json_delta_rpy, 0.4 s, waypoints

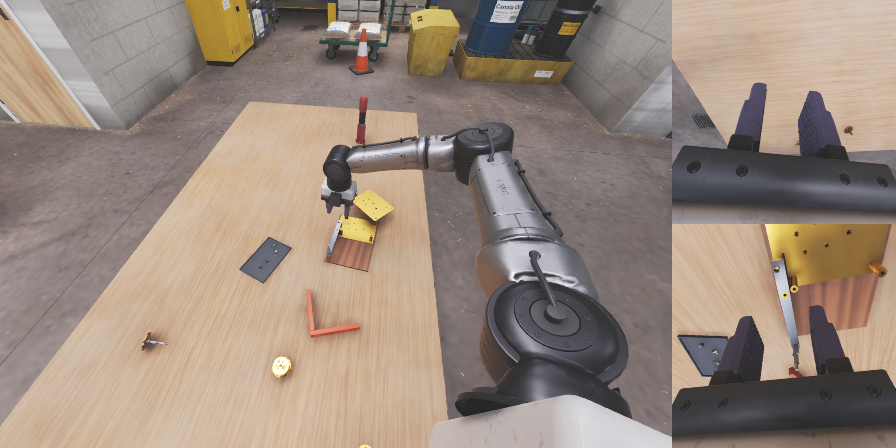R 434 -580 129, 0 0 -100, -98 -18 0, 44. L 449 247 293, 0 0 -100, 3 -100 0, 32. Base. Head -64 50. Camera 194 -69 726, 28 -58 -77, -90 -44 0

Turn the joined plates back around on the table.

{"right": {"position": {"x": -8.4, "y": 45.2, "z": -51.2}, "rotation": {"roll": 0.0, "pitch": 0.0, "yaw": 0.5}, "grip": 0.27}}
